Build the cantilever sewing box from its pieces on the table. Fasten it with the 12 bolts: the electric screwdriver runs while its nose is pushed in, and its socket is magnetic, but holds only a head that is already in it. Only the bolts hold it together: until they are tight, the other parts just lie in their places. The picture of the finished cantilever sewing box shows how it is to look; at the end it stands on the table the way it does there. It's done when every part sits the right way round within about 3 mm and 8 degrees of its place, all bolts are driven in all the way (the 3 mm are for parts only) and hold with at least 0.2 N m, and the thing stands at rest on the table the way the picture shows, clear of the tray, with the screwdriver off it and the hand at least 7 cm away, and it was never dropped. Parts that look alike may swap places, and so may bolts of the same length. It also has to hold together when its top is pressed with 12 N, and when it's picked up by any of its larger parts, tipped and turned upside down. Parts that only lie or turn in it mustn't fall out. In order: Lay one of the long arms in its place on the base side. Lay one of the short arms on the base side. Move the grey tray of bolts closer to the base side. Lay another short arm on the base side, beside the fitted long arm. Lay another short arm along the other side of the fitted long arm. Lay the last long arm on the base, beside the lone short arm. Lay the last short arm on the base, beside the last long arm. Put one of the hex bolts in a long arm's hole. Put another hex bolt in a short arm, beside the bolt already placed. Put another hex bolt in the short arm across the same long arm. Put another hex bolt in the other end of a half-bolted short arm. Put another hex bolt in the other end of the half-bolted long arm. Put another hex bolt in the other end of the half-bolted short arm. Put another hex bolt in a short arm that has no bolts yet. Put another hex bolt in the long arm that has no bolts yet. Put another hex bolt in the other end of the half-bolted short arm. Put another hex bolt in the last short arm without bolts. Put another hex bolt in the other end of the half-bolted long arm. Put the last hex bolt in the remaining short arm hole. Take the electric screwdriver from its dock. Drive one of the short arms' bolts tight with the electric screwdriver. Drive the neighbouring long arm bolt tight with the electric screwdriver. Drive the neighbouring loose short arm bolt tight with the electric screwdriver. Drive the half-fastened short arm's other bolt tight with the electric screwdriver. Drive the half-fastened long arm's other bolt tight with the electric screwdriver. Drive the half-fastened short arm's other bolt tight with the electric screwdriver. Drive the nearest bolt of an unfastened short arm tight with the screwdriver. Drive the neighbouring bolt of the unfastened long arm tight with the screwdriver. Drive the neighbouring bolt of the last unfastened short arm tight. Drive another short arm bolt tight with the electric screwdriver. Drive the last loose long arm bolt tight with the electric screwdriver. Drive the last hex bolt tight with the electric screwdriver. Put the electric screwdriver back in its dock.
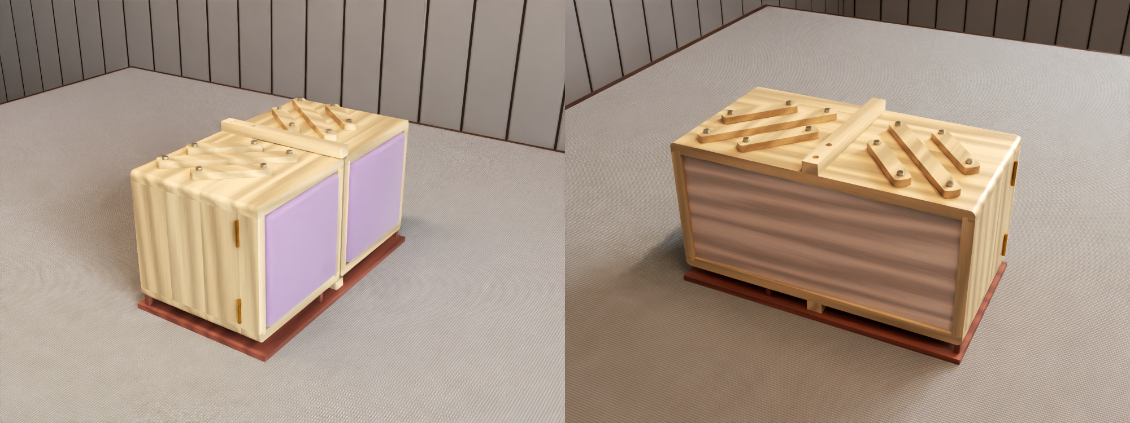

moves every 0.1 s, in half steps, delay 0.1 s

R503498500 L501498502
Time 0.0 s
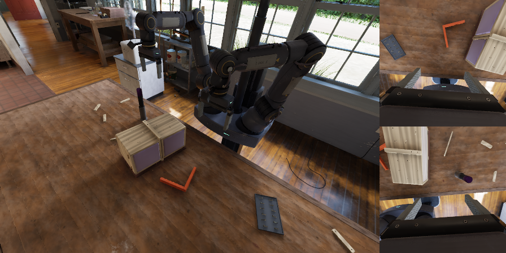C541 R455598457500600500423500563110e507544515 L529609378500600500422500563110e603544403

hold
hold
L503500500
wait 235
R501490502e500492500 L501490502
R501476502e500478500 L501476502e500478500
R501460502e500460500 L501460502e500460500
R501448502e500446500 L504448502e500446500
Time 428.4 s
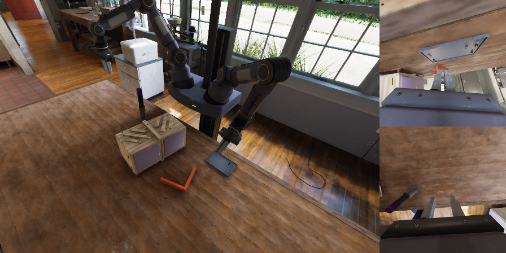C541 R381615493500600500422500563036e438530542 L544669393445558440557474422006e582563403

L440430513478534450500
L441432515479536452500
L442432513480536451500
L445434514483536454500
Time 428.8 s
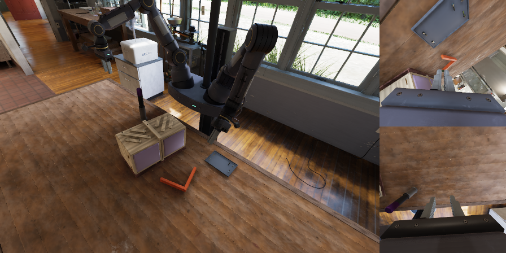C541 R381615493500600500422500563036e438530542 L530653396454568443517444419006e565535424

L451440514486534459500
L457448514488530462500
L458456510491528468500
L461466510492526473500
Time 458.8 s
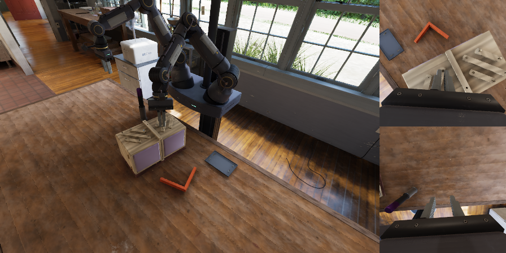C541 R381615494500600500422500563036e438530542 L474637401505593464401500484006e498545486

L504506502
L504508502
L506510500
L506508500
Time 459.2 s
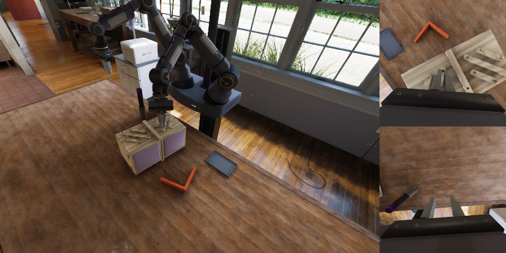C541 R381615494500600500422500563036e438530542 L474639401505593464401500484006e498546486

L504506502
hold
hold
L503502500
hold
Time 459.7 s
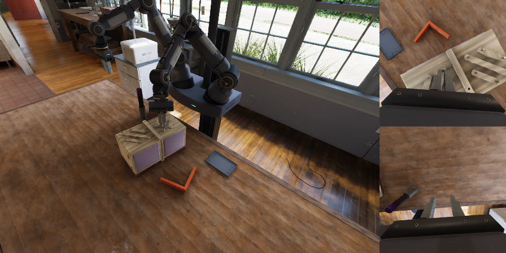C541 R381615494500600500422500563036e438530542 L475639401505593464401500484006e498546486

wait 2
L504500499
L503498497
L502498499
L500500500
L503500500
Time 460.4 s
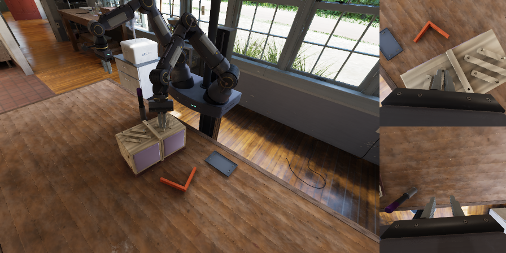C541 R381615493500600500422500563036e438530542 L475639401505593464401500484006e498546485

L505500503
L503500503
L500500503
L501500502
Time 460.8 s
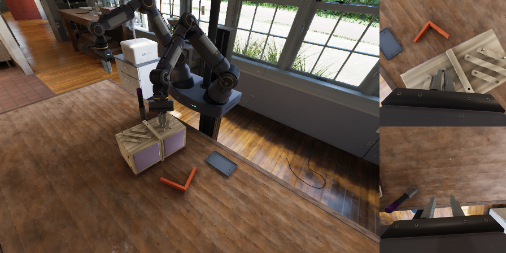C541 R381615494500600500422500563036e438530542 L474639402505593464401500484006e497546485

L507500502
L504500502
L500500503
L503500503
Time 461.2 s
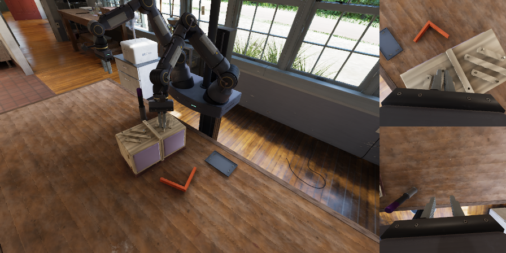C541 R381615494500600500422500563036e438530542 L474639402505593464401499484006e498546486

L505500503
hold
L503500503
hold
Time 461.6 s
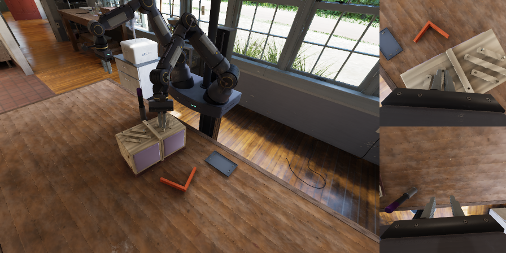C541 R381615494500600500422500563036e438530542 L474639402505593464401499484006e498546486

L503502500
hold
hold
hold
hold
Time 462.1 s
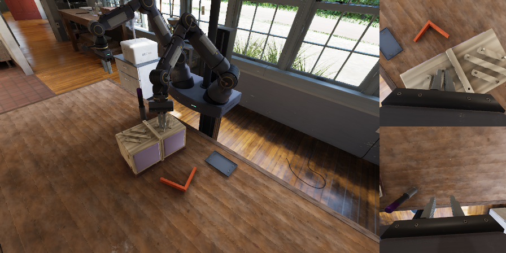C541 R381615494500600500422500563036e438530542 L474640402505593464401499484006e498546486

hold
hold
L504500502
L504504502
hold
L504504502
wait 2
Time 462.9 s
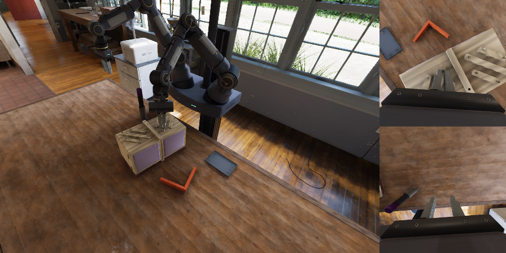C541 R381615494500600500422500563036e438530542 L474641402505593464401499484006e497546485

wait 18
L504500502500500500514
hold
hold
hold
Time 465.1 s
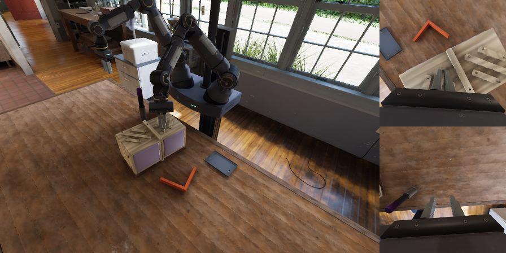C541 R381615494500600500422500563036e438530542 L474641402505593463401499484006e497546485

hold
hold
hold
L503488500
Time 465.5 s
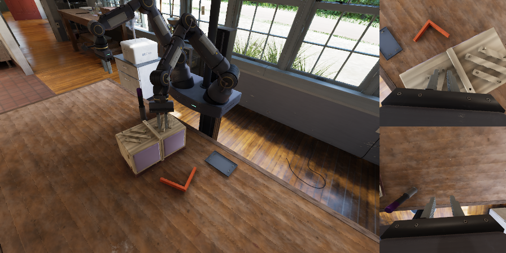C541 R381615494500600500422500563036e438530542 L475641402505593464401499484020e497546485

L504474499502502499493
L517462495508506493500
L540460491512510487500
L568470483520514480500e520476459
